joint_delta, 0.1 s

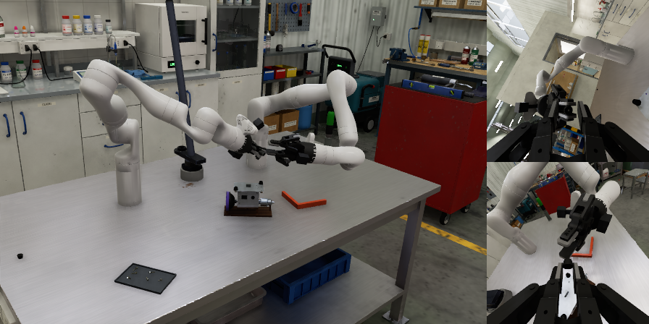R joints -34 54 -68 99 -18 46 73, 464 -34 274, -17 87 -47, 94 0 -35, 15. L joints -12 67 -26 82 -59 96 32, 466 35 269, -47 -87 18, -35 0 -94, 30. Camera 1560 -1043 804, -71 61 -36, 64 77 4

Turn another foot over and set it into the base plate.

R500500500500500500500485 L507504498494497496498500
